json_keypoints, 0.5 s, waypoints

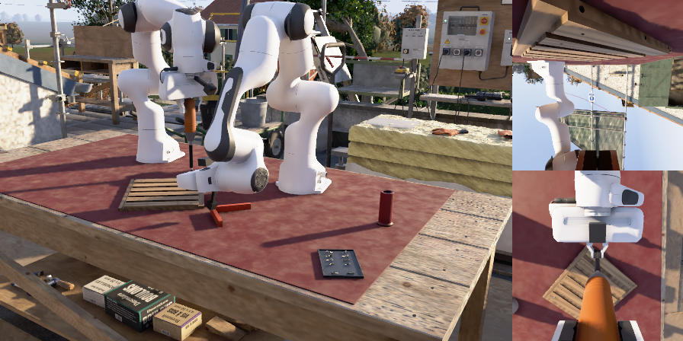R 448 189 1088, 0 0 -100, 99 -17 0, 35. L 450 201 885, -17 -97 -15, 99 -17 0, 2. Camera 1625 1195 1341, -80 -52 -28, -55 84 1
{"right": {"points": [447.9, 188.5, 1208.0, 421.3, 193.4, 1088.0, 475.2, 184.1, 1088.1]}, "left": {"points": [470.8, 317.9, 902.8, 461.0, 199.2, 885.0, 439.5, 202.9, 885.0]}}

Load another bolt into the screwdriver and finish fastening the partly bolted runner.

{"right": {"points": [447.9, 188.5, 1196.0, 426.2, 192.6, 1076.0, 470.3, 184.9, 1076.1]}, "left": {"points": [471.6, 317.5, 903.7, 461.1, 198.9, 885.9, 441.0, 202.4, 886.0]}}
